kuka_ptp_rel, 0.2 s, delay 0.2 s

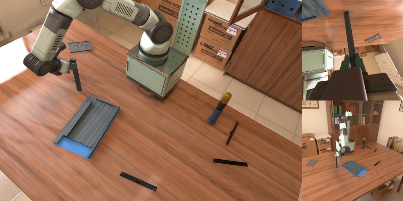R joints 30 51 8 92 -32 84 -17, 320 -284 963, -75 -17 -64, 22 -97 0, 21. Camera 781 397 1703, -56 -28 -78, -57 81 12

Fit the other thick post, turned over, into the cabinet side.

PTP_REL {A1 2.28, A2 -2.45, A3 1.64, A4 2.89, A5 -0.19, A6 -3.22, A7 0.70}
GRIP(0.0)
